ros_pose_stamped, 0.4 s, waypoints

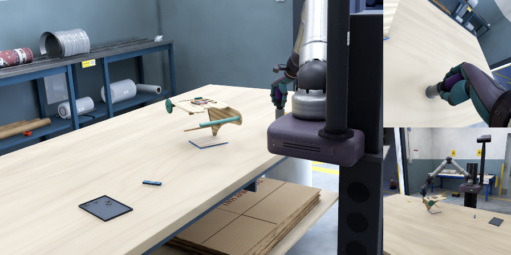R 431 -478 115, 0 0 -100, 92 -39 0, 26, tips 16 26 124, 21 67 126, 4 66 125, -12 61 122, -28 62 109. Base. Camera -511 1321 622, 60 -75 -28, -79 -60 -6
pose: {position: {x: 0.4314, y: -0.4775, z: 0.1149}, orientation: {x: -0.832, y: -0.554, z: -0.002, w: 0.002}}
gripper: {position: 0.0261}
thumb: {thumb_x: 0.0156, thumb_y: 0.0257, thumb_z: 0.1241}
index: {index_x: 0.0215, index_y: 0.0671, index_z: 0.1257}
middle: {middle_x: 0.0037, middle_y: 0.0663, middle_z: 0.1252}
ring: {ring_x: -0.0125, ring_y: 0.0609, ring_z: 0.1219}
little: {little_x: -0.0275, little_y: 0.0624, little_z: 0.1093}
base: {forward: 0.0000, left: 0.0000, turn_left: 0.000}

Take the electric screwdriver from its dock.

pose: {position: {x: 0.4315, y: -0.4758, z: 0.1724}, orientation: {x: -0.832, y: -0.555, z: -0.002, w: 0.001}}
gripper: {position: 0.0111}
thumb: {thumb_x: 0.0186, thumb_y: 0.0596, thumb_z: 0.1101}
index: {index_x: 0.0202, index_y: 0.0454, index_z: 0.1184}
middle: {middle_x: 0.0041, middle_y: 0.0558, middle_z: 0.1218}
ring: {ring_x: -0.0125, ring_y: 0.0608, ring_z: 0.1220}
little: {little_x: -0.0275, little_y: 0.0623, little_z: 0.1093}
